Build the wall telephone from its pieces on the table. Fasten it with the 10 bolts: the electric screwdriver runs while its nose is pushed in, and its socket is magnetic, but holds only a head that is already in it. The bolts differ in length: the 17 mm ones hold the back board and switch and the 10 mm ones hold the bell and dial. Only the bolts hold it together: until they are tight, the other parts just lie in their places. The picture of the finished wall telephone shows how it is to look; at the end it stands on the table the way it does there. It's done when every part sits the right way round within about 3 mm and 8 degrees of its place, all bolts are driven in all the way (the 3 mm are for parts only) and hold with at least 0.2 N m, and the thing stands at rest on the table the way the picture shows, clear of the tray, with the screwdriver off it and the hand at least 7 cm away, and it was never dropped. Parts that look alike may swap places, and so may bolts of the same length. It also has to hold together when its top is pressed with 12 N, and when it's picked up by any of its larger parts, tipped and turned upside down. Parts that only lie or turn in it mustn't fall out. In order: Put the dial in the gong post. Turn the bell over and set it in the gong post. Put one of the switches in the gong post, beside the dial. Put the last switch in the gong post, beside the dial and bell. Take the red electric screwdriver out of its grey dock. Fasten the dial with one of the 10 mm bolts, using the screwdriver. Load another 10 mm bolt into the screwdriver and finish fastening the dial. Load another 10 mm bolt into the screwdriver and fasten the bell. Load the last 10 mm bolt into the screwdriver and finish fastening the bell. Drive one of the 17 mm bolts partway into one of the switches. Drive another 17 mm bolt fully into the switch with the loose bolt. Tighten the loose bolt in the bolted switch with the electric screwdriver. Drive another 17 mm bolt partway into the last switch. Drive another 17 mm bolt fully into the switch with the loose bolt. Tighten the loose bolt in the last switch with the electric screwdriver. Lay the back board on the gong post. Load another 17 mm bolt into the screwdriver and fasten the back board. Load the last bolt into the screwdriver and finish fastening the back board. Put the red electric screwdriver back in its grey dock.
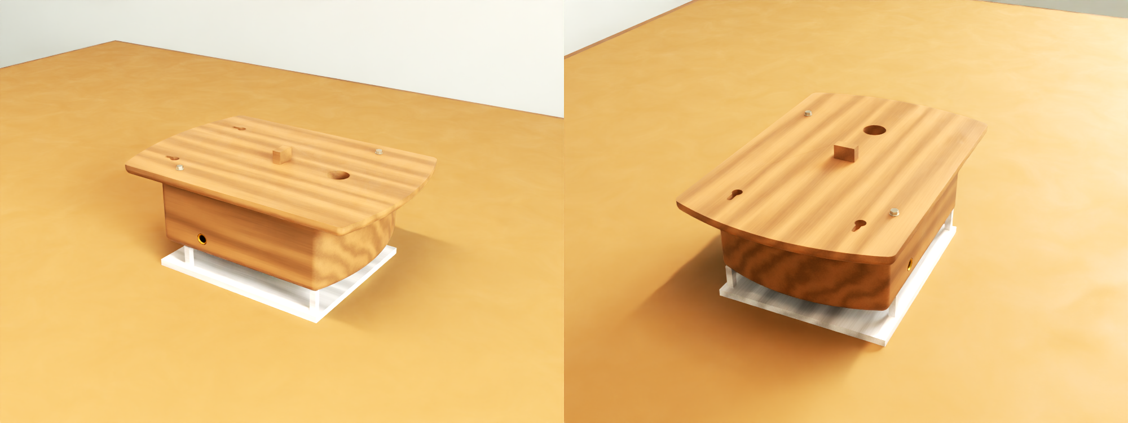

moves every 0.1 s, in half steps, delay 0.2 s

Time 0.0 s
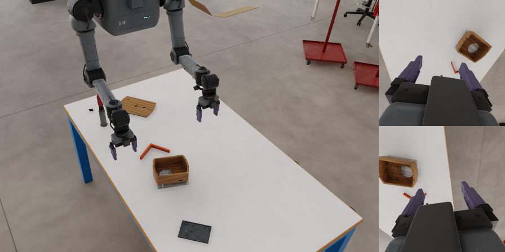C540 R431808560500600500416500446094e388750640 L532792615500600500416500445094e494747698

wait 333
R500494498496500498500 L502494498498500500500
R502482496492500496500 L504484492494500498500
R504464496484500490500 L506468484490500494500
R504444496474500484500 L510450474484500492500
R504426496464500480500 L516434468476500490500
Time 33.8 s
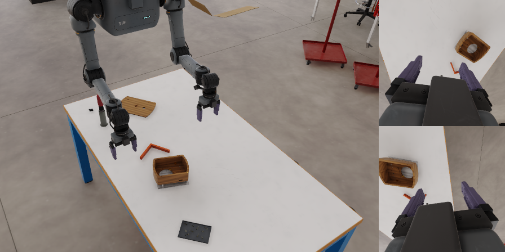C540 R432805559503600496416500446094e386750643 L532789614501600497416499445094e494747698

R508410492458500478500 L518420460472500486500
R508400488454500474500 L520412456470500486500
R506394484452500474500 L522408454470500486500
R504394486452500474500 L520414458472500486500
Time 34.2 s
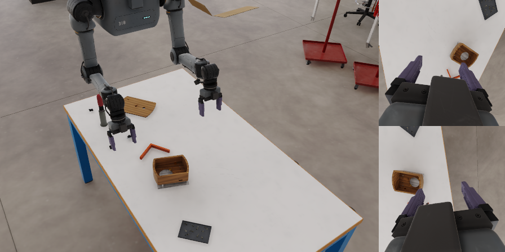C540 R433787558518593468416498446094e380751657 L536773606510597478416497446094e495747697

R502392488452500472500 L520426462474500488500
R502398494454500474500 L516442472480500492500
R502410494460500478500 L510460480486500494500
R502430494468500482500 L504476486492500496500
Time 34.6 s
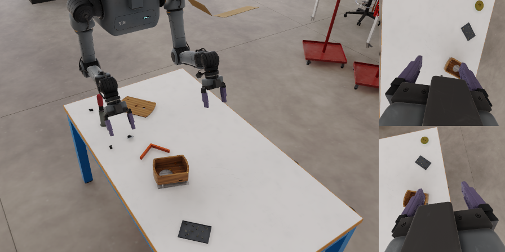C540 R434763555535570438415495447094e376749670 L540755598518589459416493447094e496746694

R502452496478500488500 L502490494
R502474498488500494500
R500490500 L500500500
R500498500498500498500
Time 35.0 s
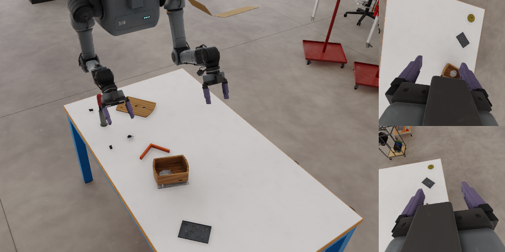C540 R434749554541552425414494449094e374748674 L541751595520587454415492447094e496746693

hold
hold
hold
hold
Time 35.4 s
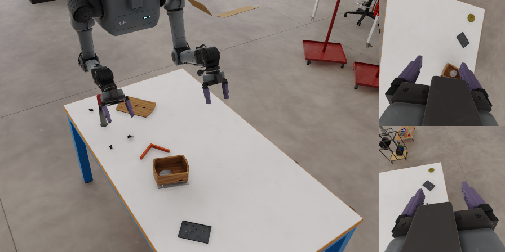C540 R434748554542550424414494449094e374748675 L541751595520587455415492447094e496746693

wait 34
B500499504
B501497511
B502494518
B503491525
R500500500 B504489532
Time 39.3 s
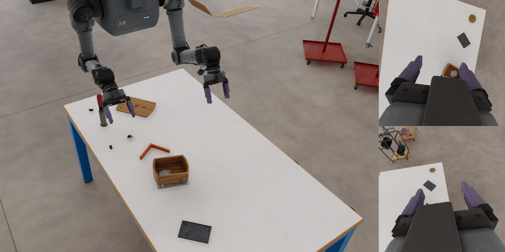C540 R438748554544550426416494446094e374748672 L543751598522587455417492445094e495746694

B505487540
B505485546
B506483552
B507481557
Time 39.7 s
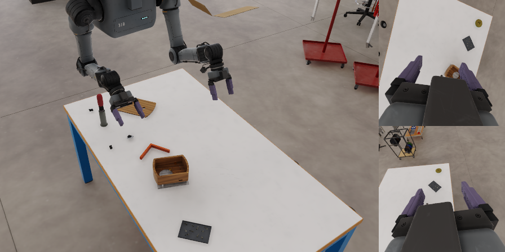C540 R451748551553550431423494436094e373748661 L550750607527587458424492435094e491746697

B507480562
B508479567
B509477571
B509476574
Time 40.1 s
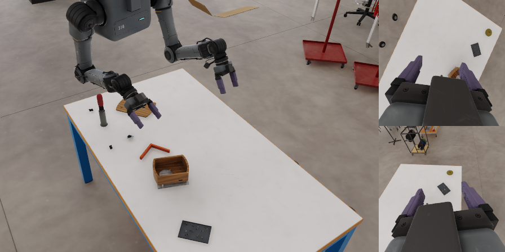C540 R473748551565550443437494423094e376748644 L559751625534587464438492422094e484746702

B509475577
B510475579
B510474580
B510474581
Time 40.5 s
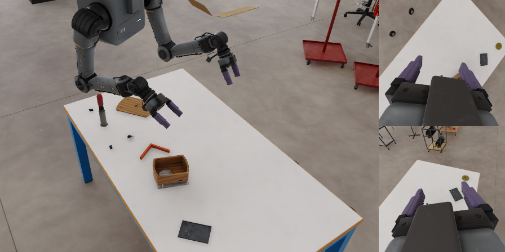C540 R499748556577550460457494410094e383748623 L566751648542587473458492410094e475746705

B510474581
B511474581
B510474579
B509475577
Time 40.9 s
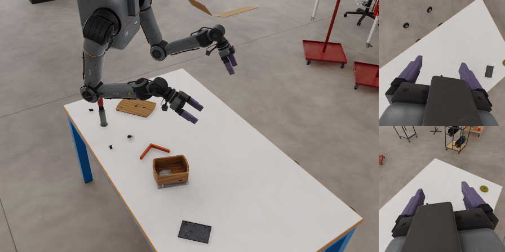C540 R525748568584550480480494402094e396748604 L567751674547587484482492402094e464746706

B509476574
B509477571
B509478567
B508480563
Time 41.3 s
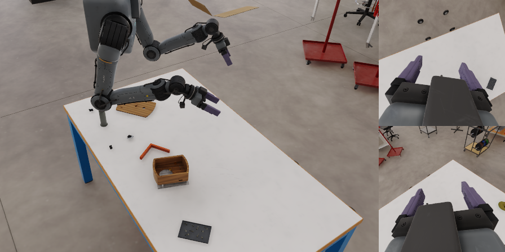C540 R546748584587550500504494400094e411748589 L562750697550587496505492400094e454746705

B507482558
B506483552
B505485545
B504487539
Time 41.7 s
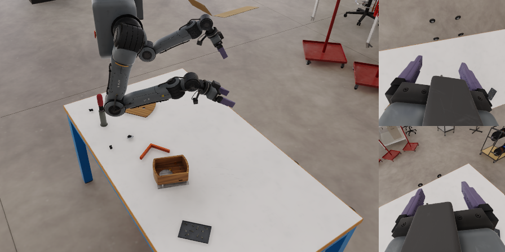C540 R559748600585550516522494403094e426748581 L554751714550587505523492403094e447746702

B503490533
B503492526
B502494518
B501496511
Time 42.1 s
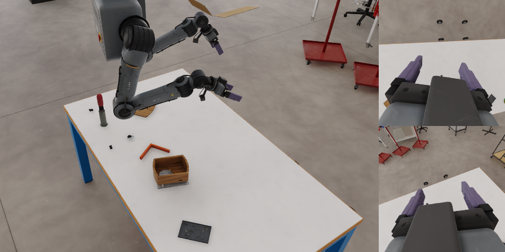C540 R565748610583550525532494405094e434748577 L548751723549587510533492406094e443746700

hold
hold
hold
hold
hold
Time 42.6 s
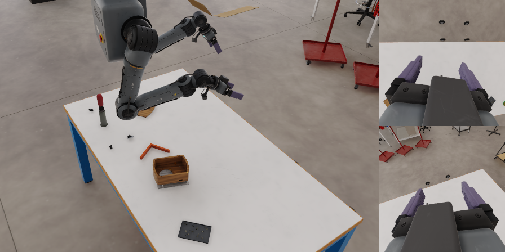C540 R566748612582550526534494406094e436748577 L547751725549587511535492407094e442746700

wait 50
R501500496502502500493
R503498485504504499500
R506498470506508499486
R511494447512516500500
R516492427518522498486
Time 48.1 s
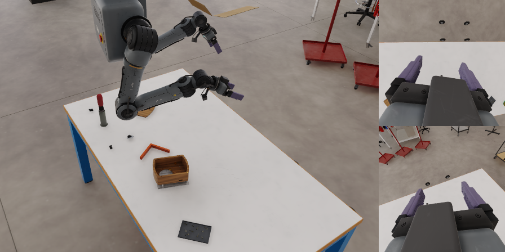C540 R567748609584549525530496405087e436748576 L547751725549587511535492407094e442746700

R517492413520526496500
R519494404522528498493
R521492402524530497500
R522490399524530497493
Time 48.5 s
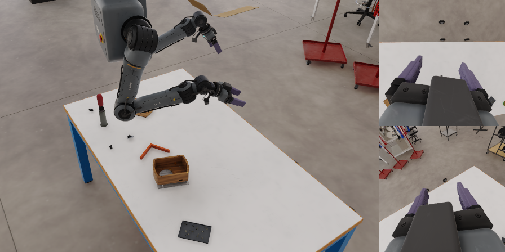C540 R571746590588544515512511401066e435748573 L547751725549587511535492407094e442746700

R521492402524530497500
R521490402524530495493
R521490402522530498500
R521492402522530498493
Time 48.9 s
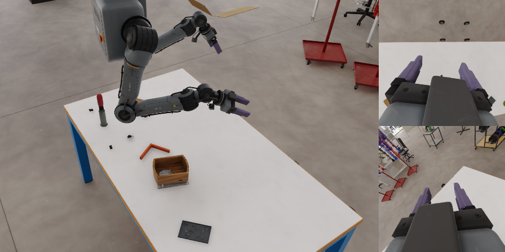C540 R575744568592540503490529405052e438748571 L547751725549587511535492407094e442746700

R521492402524530495500
R518494400524530497493
R518494398524530497500
R520492400524530497494
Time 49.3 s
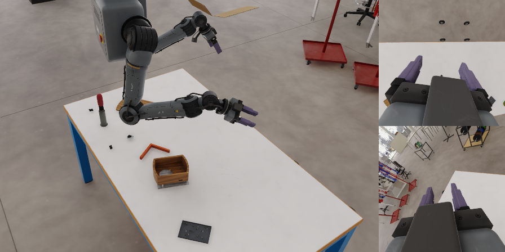C540 R580743546591539489470546417038e446749568 L547751725549587511535492407094e442746700

R519494402522530498500
R516494401522530498500
R507498403524532499500
R493504407525534503500
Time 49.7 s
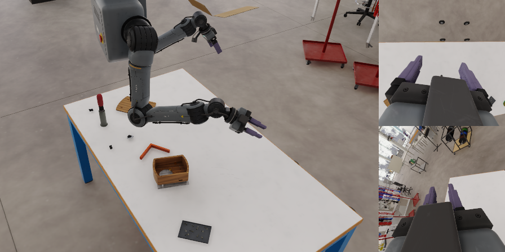C540 R584741523588540475454561435032e456750566 L547751725549587511535492407094e442746700

R478512413528536507500
R464516414529536510500
R454522416531538512500
R448526415531540514500
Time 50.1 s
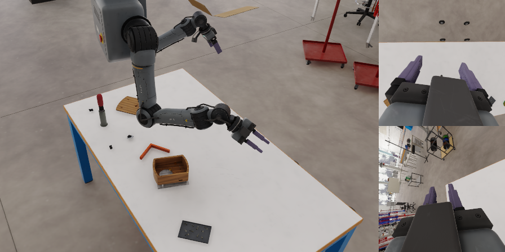C540 R580743503578551463438569464032e465750566 L547751725549587511535492407094e442746700

R442522418531540514500
R440520418531540514500
R441522420532540516500
R441520420532540516500
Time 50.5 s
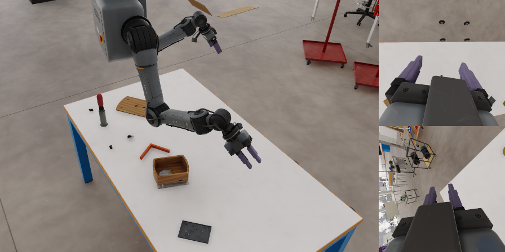C540 R567749484559568457425567502032e475748565 L547751725549587511535492407094e442746700

R441520420531540514500
R441520422531540514500
R440520425531540514500
R442520424531540514500
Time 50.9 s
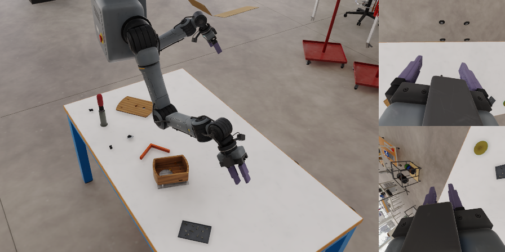C540 R554754466538584461426553541032e483744554 L547751725549587511535492407094e442746700

R442520424532540516500
R444518426529538514500
R452516434527534511500
R461514451522526510500
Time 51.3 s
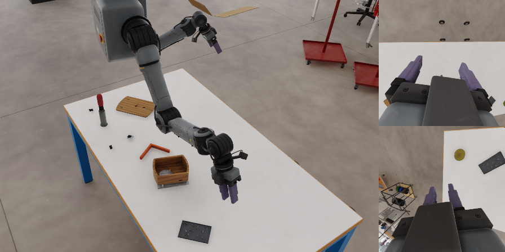C540 R540759449518595474439531572032e486735537 L547751725549587511535492407094e442746700

R473508467514518507500
R483504479507512505500
hold
hold
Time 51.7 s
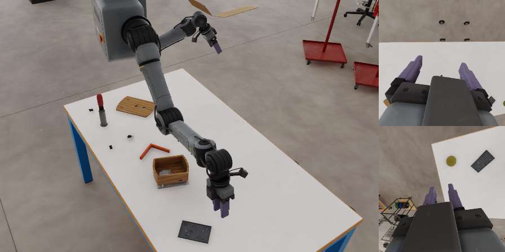C540 R534761441510598485450518584032e487727528 L547751725549587511535492407094e442746700

hold
hold
hold
hold
hold
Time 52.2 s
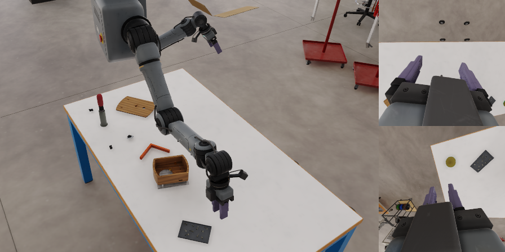C540 R534761441510598485450518584032e487727527 L547751725549587511535492407094e442746700

R500504500 L500502500
R500508500 L500508500e500508500
R500516500 L500516500e500518500
R500522498e502522498 L500522500e500524500
R500526500e502526498 L500526500e500528500
R500532500e500532500 L500532500e500534500
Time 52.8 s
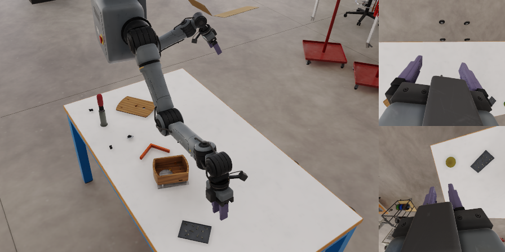C540 R534764441509598485450518584032e487730527 L547753725549587511535492407094e442749700

R500538500e500540500 L500540500e500540500
R500544500e500546500 L500544500e500546500
R500550500e500552500 L500550500e500552500
R500554500e500556500 L500554500e500556500
